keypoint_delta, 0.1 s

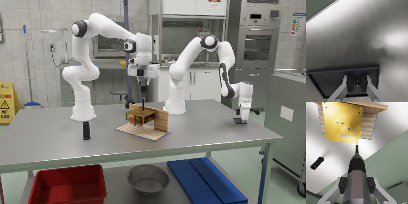R -50 318 1598, -1 100 -1, 89 0 -46, 33. L 663 647 1901, 0 100 0, -20 0 -98, 11. Camera 663, 0 26 96, 100 -2 0

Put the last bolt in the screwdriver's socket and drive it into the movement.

R500499500529500485471500515 L500500500
